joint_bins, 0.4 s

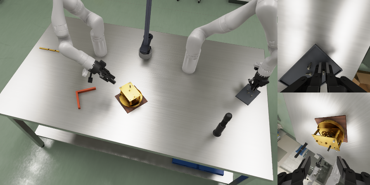R joints -25 32 -30 125 -59 42 -3, 404 -108 179, 2 77 -63, -79 -37 -48, 60. L joints -73 40 13 109 -23 32 -90, 142 764 33, 6 2 -100, -22 98 0, 7. Camera 1139 258 1235, -54 -15 -83, -25 97 -1

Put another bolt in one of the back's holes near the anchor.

128 128 128 128 128 128 128 181 129 112 130 125 141 151 140 0
